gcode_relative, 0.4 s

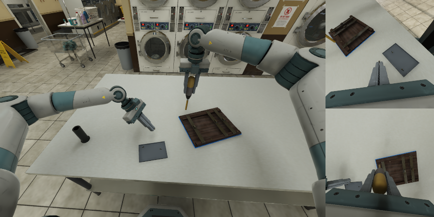R 677 -111 236, 0 0 -100, -1 -100 0, 35. L 534 87 75, -12 -57 -81, -95 31 -8, 2. Base. Camera 139 5 618, 72 4 -70, 5 -100 0

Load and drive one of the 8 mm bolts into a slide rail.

T1 G91 G1 X-19.7 Y81.2 Z35.4 A0.0 B0.0 C0.0 S25.2
T2 G91 G1 X54.7 Y1.2 Z19.4 A-21.6 B8.6 C1.4 S0.0
